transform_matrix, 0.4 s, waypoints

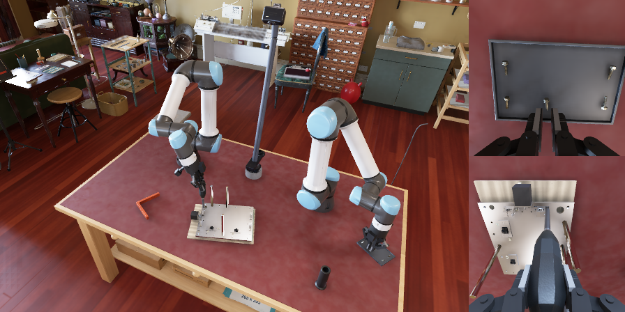R 415 -112 215, -11 32 -94, -94 -34 0, 32. L 274 701 40, 0 0 -100, 53 85 0, 10. Camera 1371 488 1252, -72 -33 -61, -42 91 2
right matrix: 0.316 -0.942 -0.112 0.415 -0.885 -0.336 0.322 -0.112 -0.341 -0.002 -0.940 0.215; gripper: 0.032
left matrix: -0.851 0.525 0.004 0.274 0.525 0.851 0.001 0.701 -0.003 0.003 -1.000 0.040; gripper: 0.010

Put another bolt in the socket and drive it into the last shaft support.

right matrix: 0.317 -0.942 -0.109 0.415 -0.885 -0.335 0.322 -0.112 -0.340 -0.005 -0.940 0.212; gripper: 0.022
left matrix: -0.851 0.525 0.004 0.274 0.525 0.851 0.001 0.701 -0.002 0.003 -1.000 0.040
